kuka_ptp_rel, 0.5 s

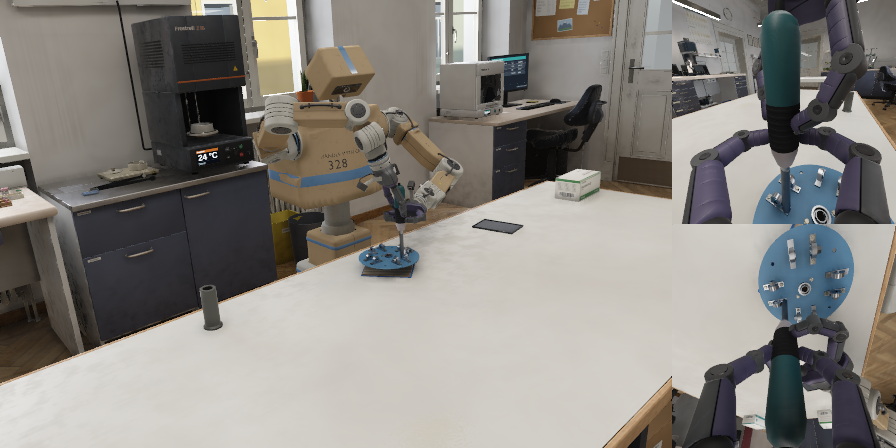R joints 123 26 -112 91 -58 27 2, 472 -142 185, 12 34 -93, -94 35 0, 24, tips 0 -19 145, 0 21 146. L joints 56 11 -82 85 7 -4 144, 477 -151 158, 42 -91 1, -91 -42 0, 24, tips 0 21 129, 0 -20 130. Torso joints 400. Base. Camera 1536 -1216 643, -75 59 -31, 63 77 -7

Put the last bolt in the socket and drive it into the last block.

R: PTP_REL {A1 -0.11, A2 -0.09, A3 0.02, A4 -0.02, A5 0.05, A6 -0.10, A7 0.06}
R: GRIP(9.1)
L: PTP_REL {A1 -0.10, A2 -0.08, A3 -0.01, A4 -0.17, A5 0.04, A6 0.12, A7 -0.09}
L: GRIP(9.5)
